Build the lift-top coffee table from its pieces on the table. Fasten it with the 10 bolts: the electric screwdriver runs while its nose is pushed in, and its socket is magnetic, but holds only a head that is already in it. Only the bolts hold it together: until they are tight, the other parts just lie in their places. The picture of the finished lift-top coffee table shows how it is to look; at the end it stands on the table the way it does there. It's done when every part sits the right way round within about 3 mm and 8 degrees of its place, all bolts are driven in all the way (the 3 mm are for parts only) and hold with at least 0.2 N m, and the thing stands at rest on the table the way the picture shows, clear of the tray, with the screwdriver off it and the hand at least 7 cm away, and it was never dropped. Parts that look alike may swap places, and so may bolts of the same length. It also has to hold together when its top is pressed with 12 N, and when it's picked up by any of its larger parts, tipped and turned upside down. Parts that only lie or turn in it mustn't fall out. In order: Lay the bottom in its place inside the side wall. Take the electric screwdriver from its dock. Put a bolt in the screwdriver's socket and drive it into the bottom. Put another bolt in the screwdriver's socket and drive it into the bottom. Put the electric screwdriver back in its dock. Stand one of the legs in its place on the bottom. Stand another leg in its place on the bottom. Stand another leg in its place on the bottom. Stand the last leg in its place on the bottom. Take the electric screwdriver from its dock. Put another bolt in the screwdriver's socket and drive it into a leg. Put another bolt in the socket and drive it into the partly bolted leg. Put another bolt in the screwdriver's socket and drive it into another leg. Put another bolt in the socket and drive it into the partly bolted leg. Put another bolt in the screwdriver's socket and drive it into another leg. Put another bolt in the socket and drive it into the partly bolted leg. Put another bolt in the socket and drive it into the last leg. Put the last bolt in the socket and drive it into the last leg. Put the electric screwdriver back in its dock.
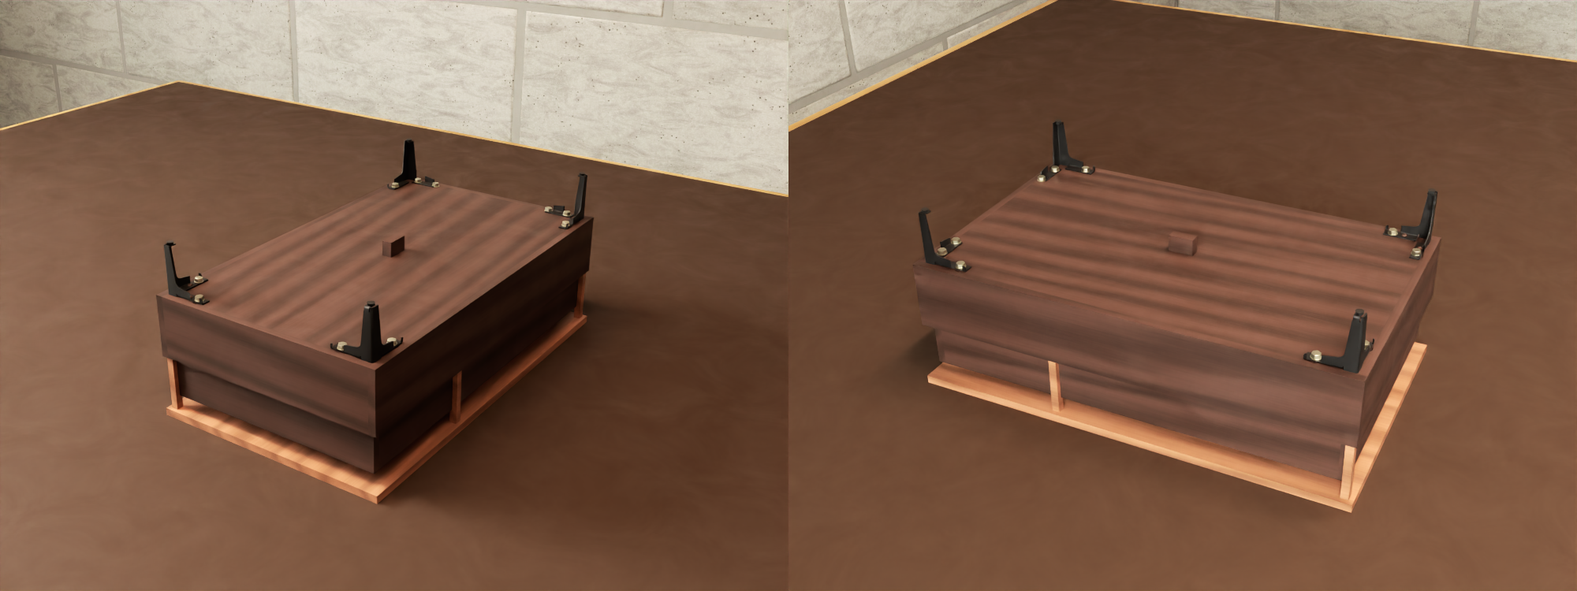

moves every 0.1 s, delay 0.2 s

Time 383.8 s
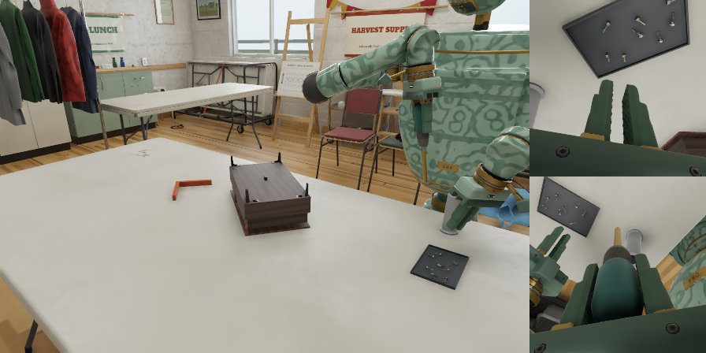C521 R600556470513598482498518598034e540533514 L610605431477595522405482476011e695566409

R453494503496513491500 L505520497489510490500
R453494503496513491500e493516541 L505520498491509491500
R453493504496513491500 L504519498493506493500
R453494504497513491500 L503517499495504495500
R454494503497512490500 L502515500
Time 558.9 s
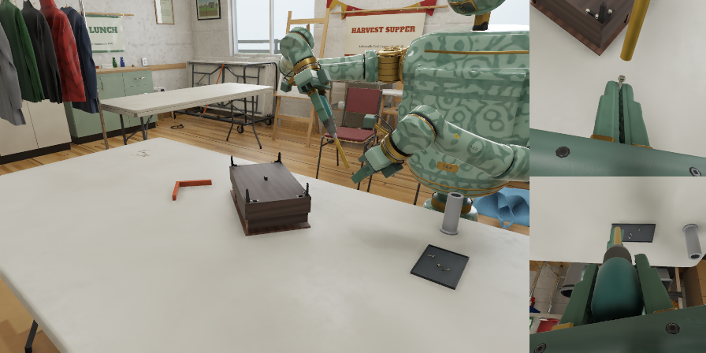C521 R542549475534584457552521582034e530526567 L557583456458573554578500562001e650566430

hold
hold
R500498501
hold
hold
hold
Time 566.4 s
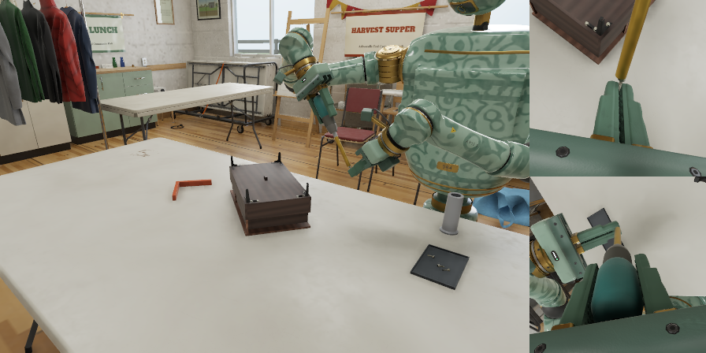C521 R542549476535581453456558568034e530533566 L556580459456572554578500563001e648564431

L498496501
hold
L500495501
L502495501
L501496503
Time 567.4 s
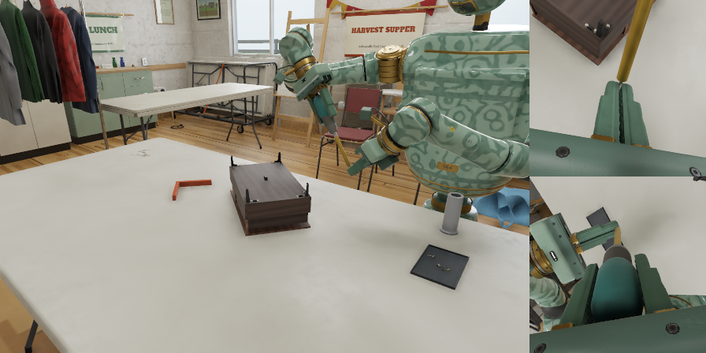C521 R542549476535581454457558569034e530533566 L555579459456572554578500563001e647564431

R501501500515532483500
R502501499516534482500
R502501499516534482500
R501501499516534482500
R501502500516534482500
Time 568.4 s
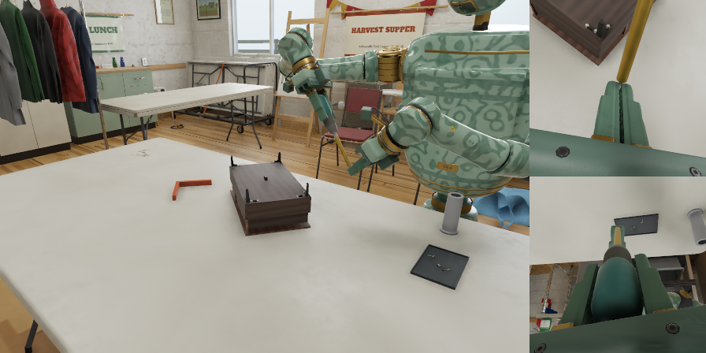C521 R542548475536582455562516577034e530527569 L555579459456572554578500563001e647564430

R501501500499495503500
L500496501
hold
R502502500
hold
hold
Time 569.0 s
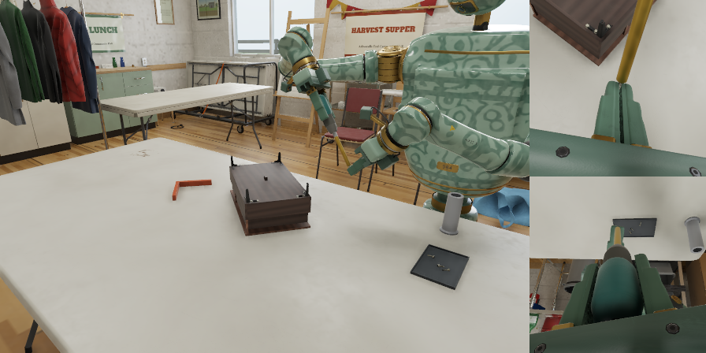C521 R542548475535582455555520581034e530527568 L555579459456572554578500563001e647564430

L501497500
L502499499
L503500498
L501499498
L500498499
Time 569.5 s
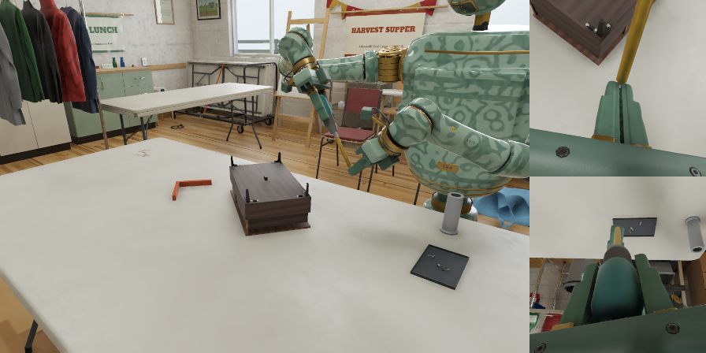C521 R542548475536582455555521581034e530527568 L556579459456572554578500563001e648564430

R500500501501500501500 L501497500
L502497501
L500498502
L498498502
L498497500
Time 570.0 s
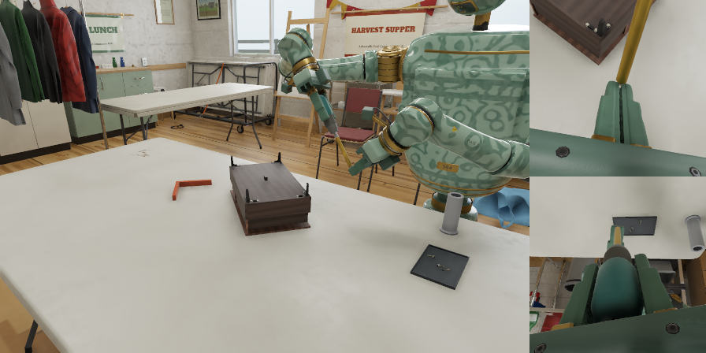C521 R542548475536581455555521581034e530527568 L556579458456572554578500563001e648564430

L498497499
L500498500
R502501501499494503500 L501498501
R502501501492481510500
R502501501487470516500
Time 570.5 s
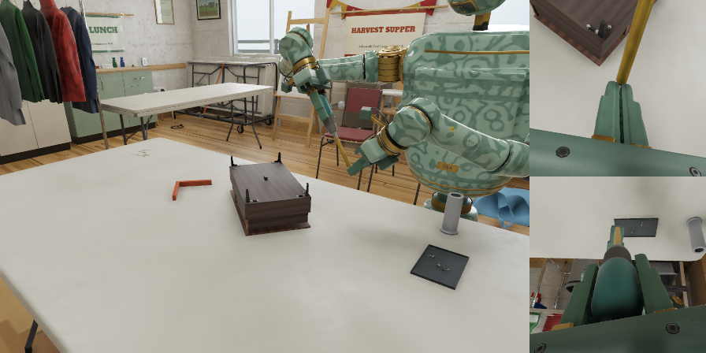C521 R542548475535582455554522581034e530527568 L555579459456572554578500563001e647563430

R502501501485466518500
R502501500485466519500
R503501500485466519500
R502501500485466518500
R502501500485466518500
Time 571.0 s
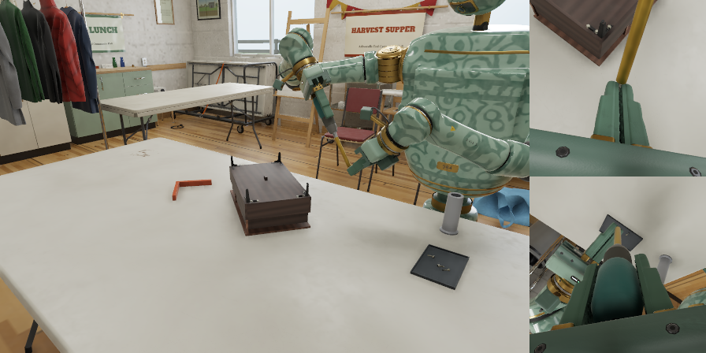C521 R542549476535581453494552586034e530531568 L555579459456572554578500563001e647564430

R502501500488472515500
R502501500495488506500 L501497501
R501500500501501499500
R501500500504506496500
R501501500504506497500 L500497501
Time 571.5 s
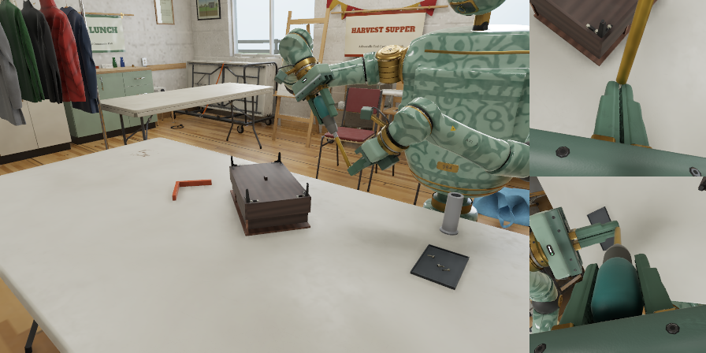C521 R542549476536581453450559563034e531535566 L555579459456572554578500563001e647564430

R501501500502504498500
hold
hold
R502501500501500501500
hold
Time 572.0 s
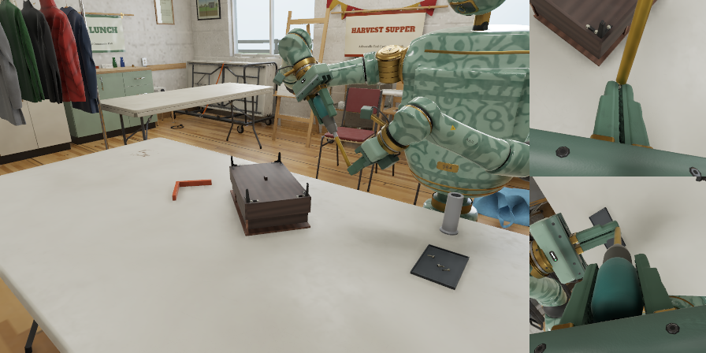C521 R542549476536580453457559568034e530534567 L555579459456572554578500563001e647563430

hold
R501501500
hold
R501501500506510495500
R502501500512524487500 L501499500
R502501500515531483500
R502500500517533482500 L501499500
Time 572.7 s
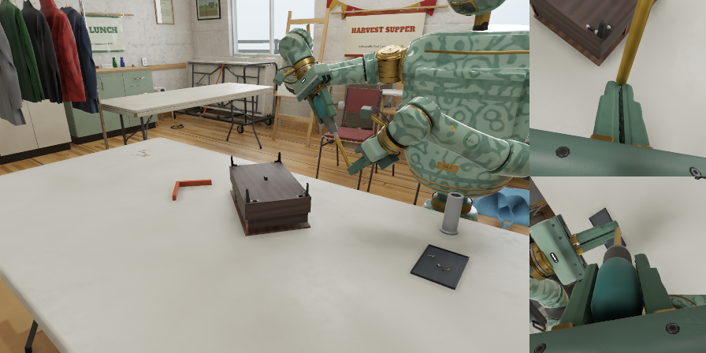C521 R542549476536581453459559570034e530533567 L555579459456572554578500563001e647563430

R501500500517534481500
R501500500516533481500
R501500500516533481500
R502500499516532482500
R502500499510520488500
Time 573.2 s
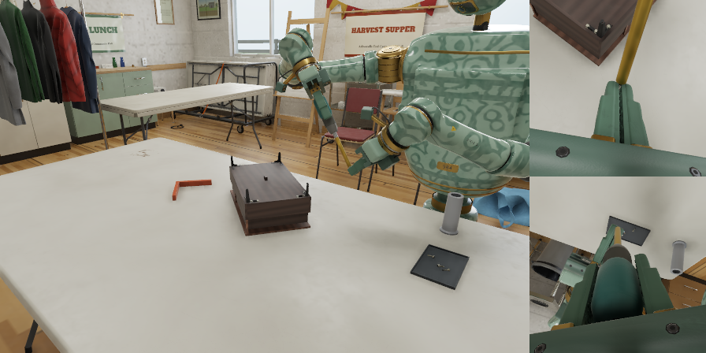C521 R542549475535581454533536588034e530529568 L555579459456572554578500563001e648564430

R502500500503504497500 L500498501
R502500501498495502500
R502500501497492504500
R502500500498493503500 L500498501
hold
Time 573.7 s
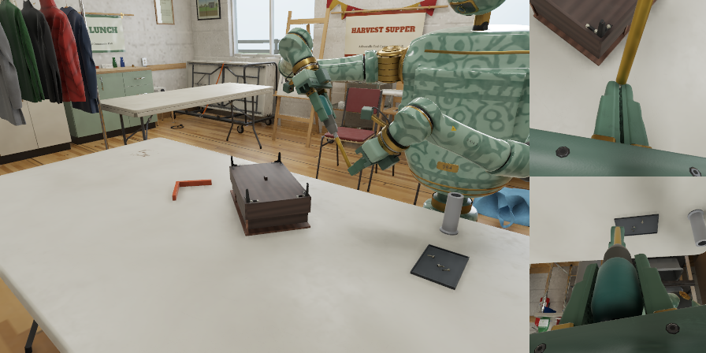C521 R542549475535582454560517578034e530527568 L555579459456572554578500563001e648564430

hold
hold
hold
R502501500500499500500
hold
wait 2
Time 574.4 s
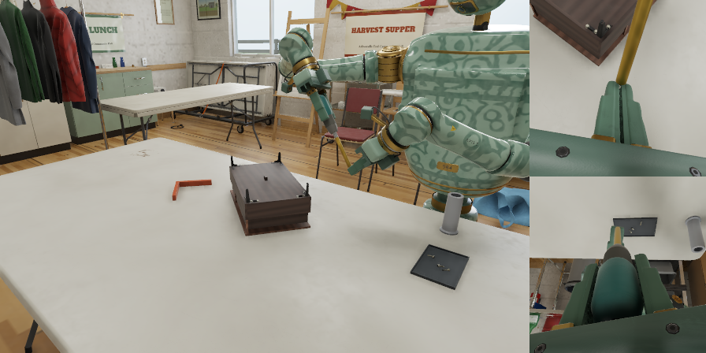C521 R542549475535582455556521581034e530528568 L555579459456572554578500563001e647564430

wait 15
L501499500
L502500500500500501514
L501500500500500501512
R501499501
hold
R500497501 L502500499
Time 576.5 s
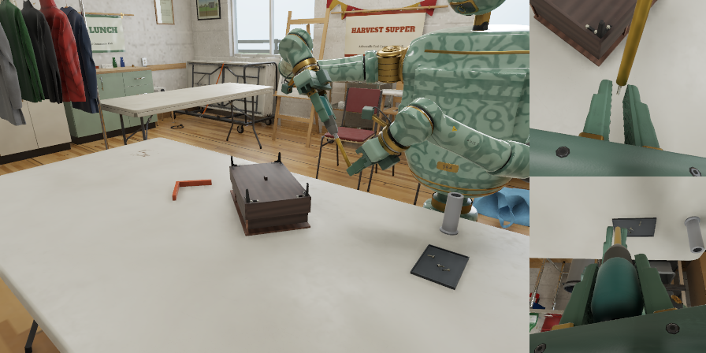C521 R543549475536582455555520581034e530528568 L556579459456571554578501563012e648564430

R499496502 L503498498
R496494507500500501500 L505495496
R492493515502500502500 L508492493
R488494526504500504500 L513493490499500499497
R486497537507500506500 L518498487497500497500e511500490
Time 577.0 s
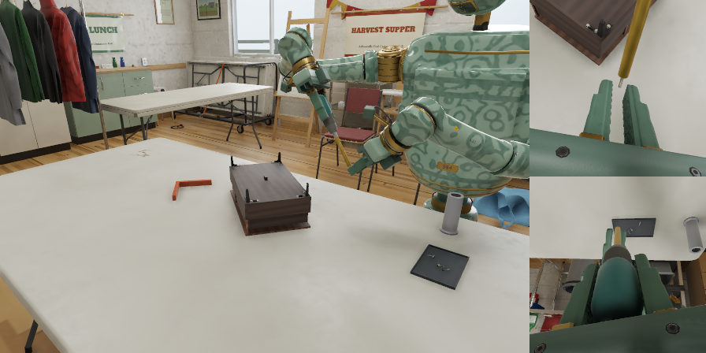C521 R542548476535582455555520581034e530527569 L556578458456571554578500563012e649564429

R484501545509500508500 L523507486494500496500
R481503550510500508500 L528519485492500495500
R480503551511500509500 L531528485491501494500
R480501550511500509500 L532532487490501493500
R479501549511500509500 L531532488489500492500
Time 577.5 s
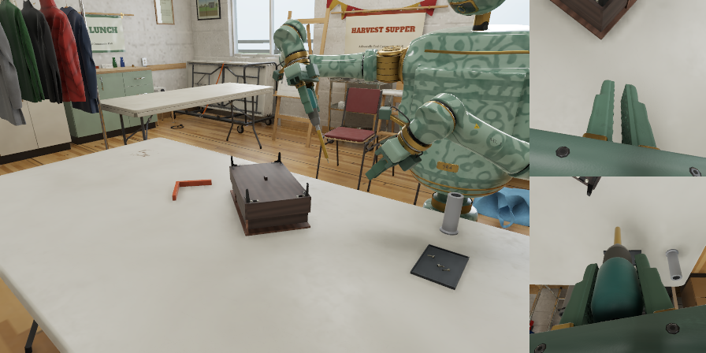C521 R534548497525591467553515583034e534522582 L567580450459578548577502563009e656565423

R477502549510500509500 L531532489489500492500e520509496
R477503549510500509500 L531532489489500492500
R480503549511500509500 L531533489489500493500
R483505546511500508500 L530533488490501493500
R485510541509499507500 L530532486490501492500
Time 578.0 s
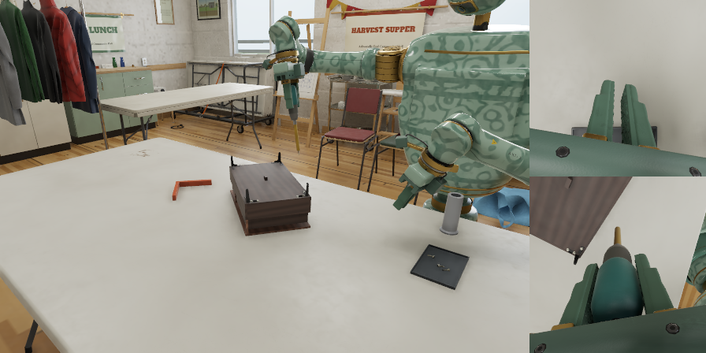C521 R522549524510598486552508585034e541519596 L584598443470590531578504562009e669570420

R489517531506500506500 L528531487490500493500
R495525518504500503500 L524529491491500494500e517510505
R499526507502500501500 L519526495494500496500
R500523502 L511522497497500498500
R501516501 L506516499498500499500
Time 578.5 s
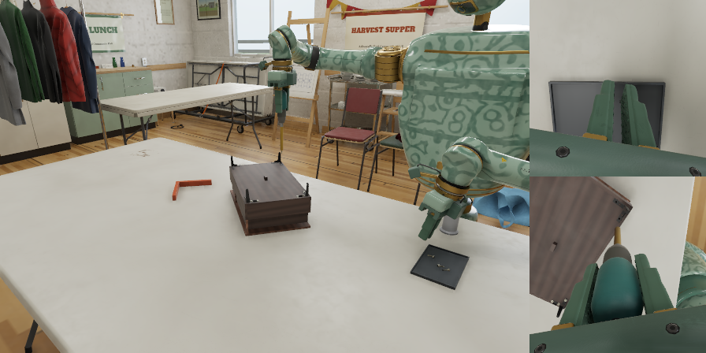C521 R516556542499600499551501586034e548517606 L597614436481597514579507561009e679575419

R500508501 L503510500
R500502500 L501504501
L500501501
hold
hold
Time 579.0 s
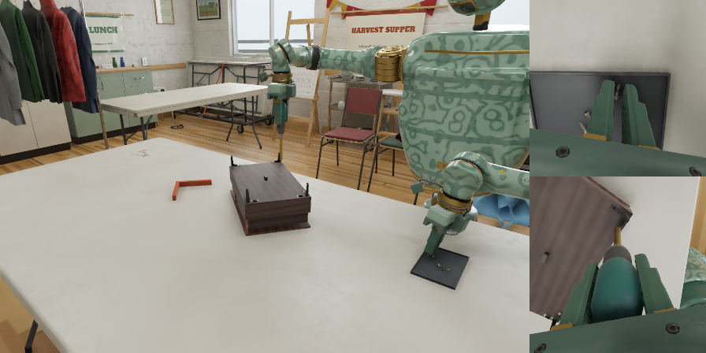C521 R516566543499600500551501586034e549517607 L602623435484598510579507561009e682577422

hold
hold
hold
hold
hold
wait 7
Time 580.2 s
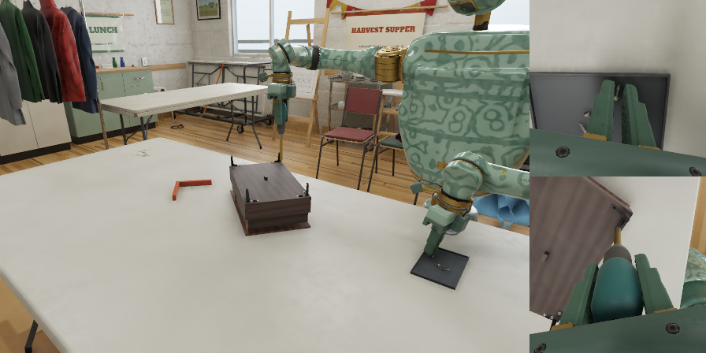C521 R516566543499600500551500586034e549517607 L602623435484598510579507561009e682577422

hold
hold
hold
hold
hold
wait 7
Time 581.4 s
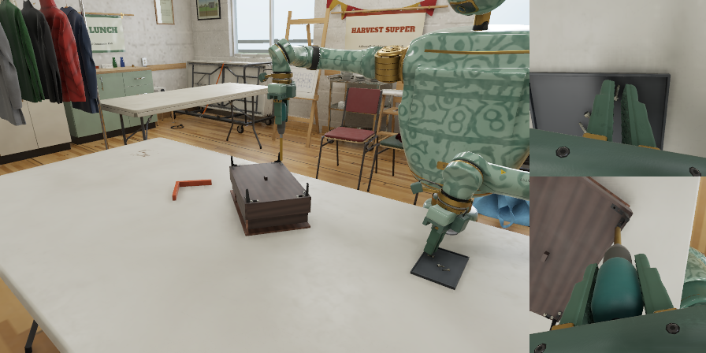C521 R516566543499600500551500586034e549517607 L602623435484598510579507561009e682577422

hold
hold
hold
hold
hold
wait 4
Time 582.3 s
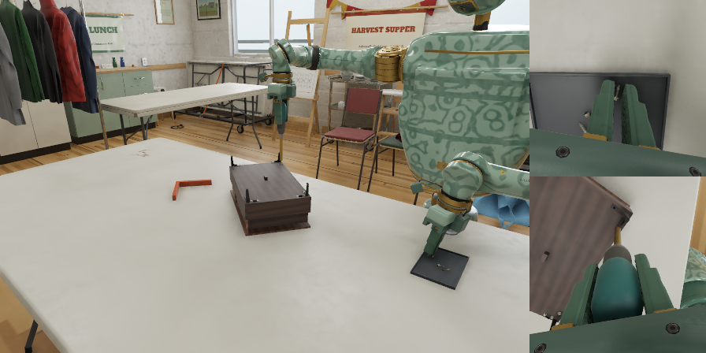C521 R516566543499600500551500586034e549517607 L602623435484598510579507561009e682577422

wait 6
R500500501
R500502501
hold
R501499500
R502498500
R502499501
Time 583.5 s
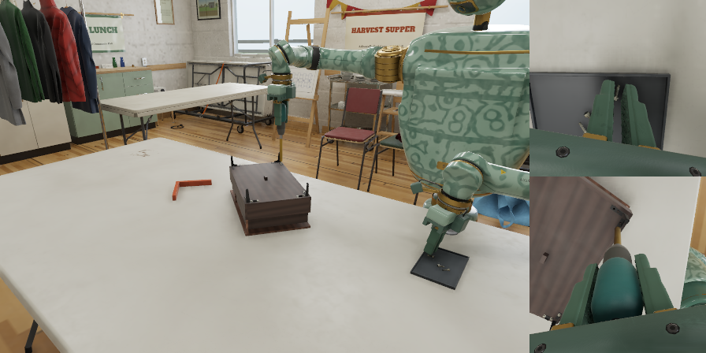C521 R516567543499600500551500586034e549517607 L602623435484598510579507561009e682577422

R501499502
R499499502
R498499500
R499499498
R501501498
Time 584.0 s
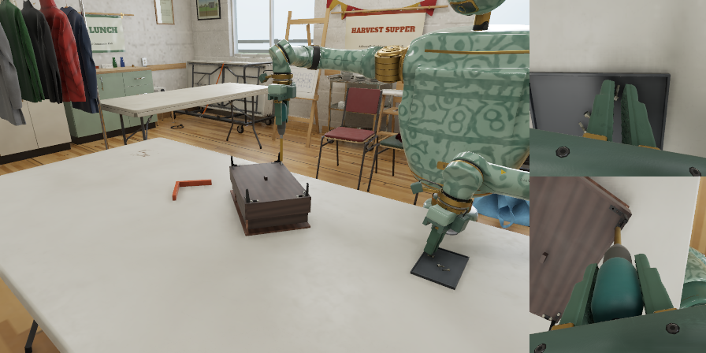C521 R516566544499600500551501586034e550517607 L602623435484598510579507561009e682577422

R502502500
hold
L500500500
hold
hold
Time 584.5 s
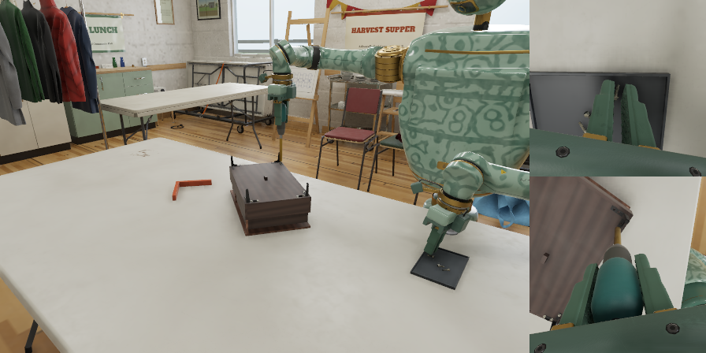C521 R516567543498600500551501586034e550517607 L602623435484598510579507561009e682577422

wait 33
R501500500
R501498501
R501498501
R501499500
hold
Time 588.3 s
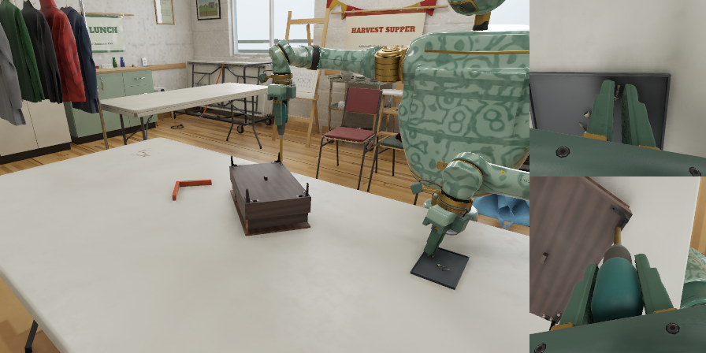C521 R516566543499600500551500586034e550517607 L602623435484598510579507561009e682577422

hold
R501499501
R500499501
R500499500
R501499499
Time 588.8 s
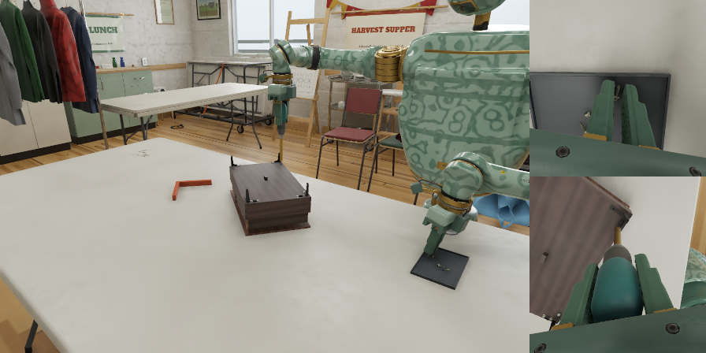C521 R516567543498600500551501586034e550517607 L602623435484598510579507561009e682577422

R502498499
R503498501
R502499503
R499499503
R498499501
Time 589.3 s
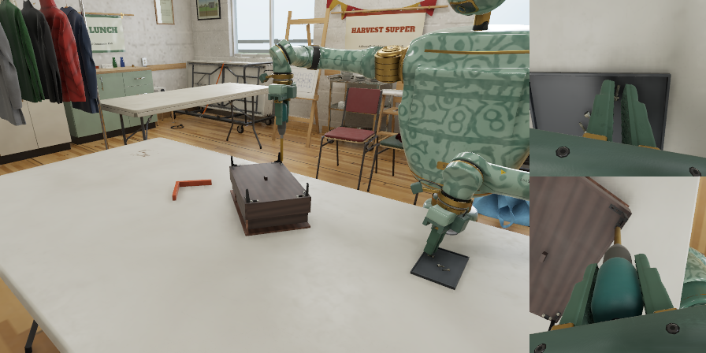C521 R517566543499600500551501586034e550517607 L602623435484598510579507561009e682577422

R498499499
R499500499
R501502500
hold
hold
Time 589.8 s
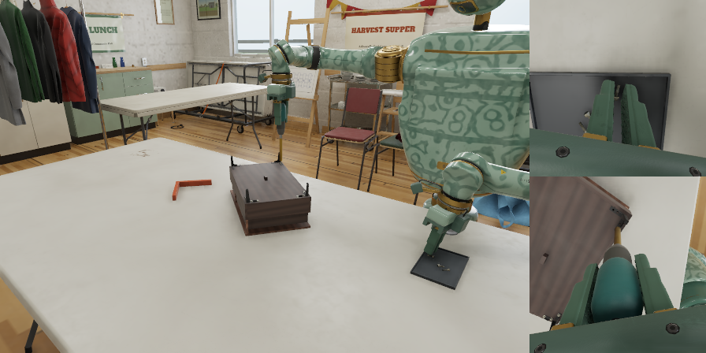C521 R516566544499600500551500586034e550517607 L602623435484598510579507561009e682577422

R501502501500500500500
hold
hold
hold
hold
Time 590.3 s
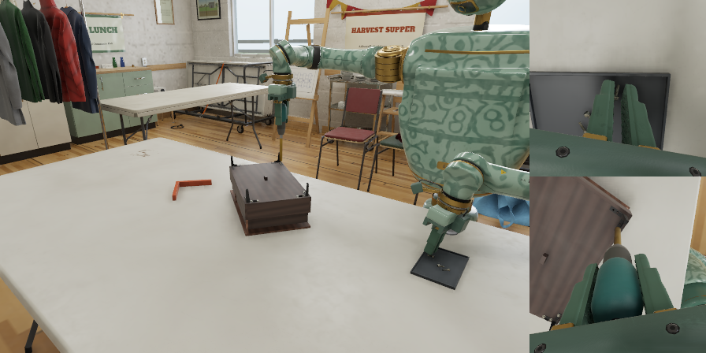C521 R516567544498600500551501586034e550517608 L602623435484598510579507561009e682577422

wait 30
R501501500
R501498500
R501497500
hold
R500499499
hold
hold
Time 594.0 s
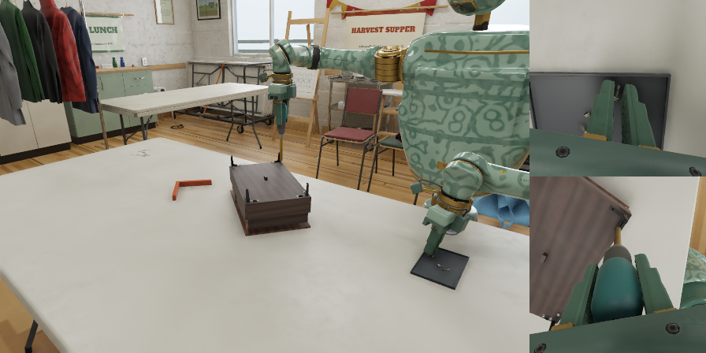C521 R516566544498600500551501586034e550517608 L602623435484598510579507561009e682577422

R501500500
hold
R502499500
R501499501
R499499501
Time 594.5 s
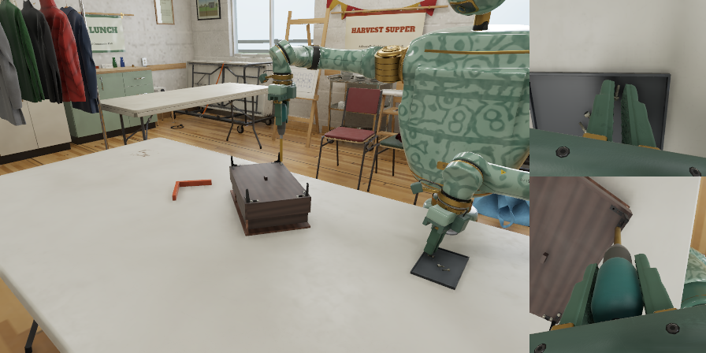C521 R516567543498600500551501586034e550517607 L602623435484598510579507561009e682577422

hold
R499499499
R500499498
R502498499
R503499500
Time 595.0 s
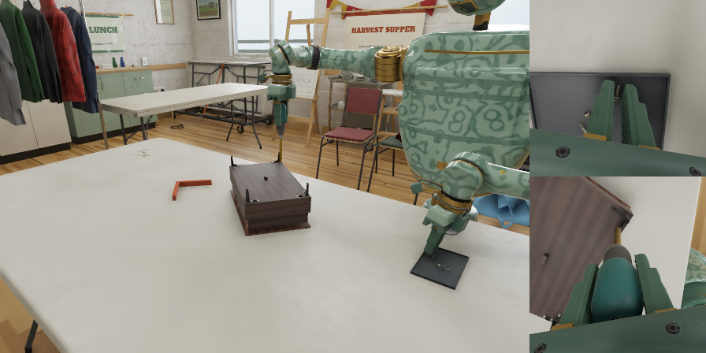C521 R516567543498600500551501586034e550517607 L602623435484598510579507561009e682577422

R501500501
R500501501
hold
R500499501
hold
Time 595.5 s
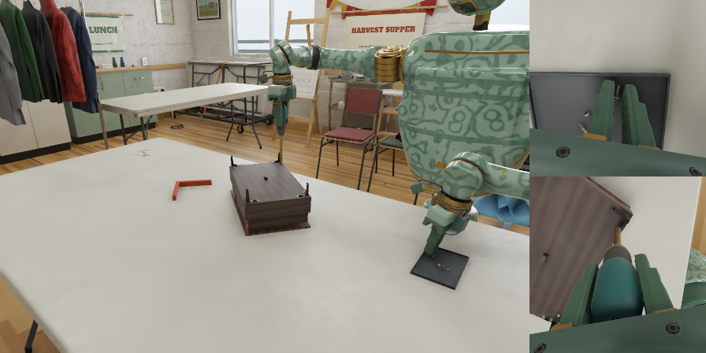C521 R516567543498600500551501586034e550517607 L602623435484598510579507561009e682577422

hold
hold
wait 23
R501499500 L500500501
R501501500 L500501502
R501502500 L499502503
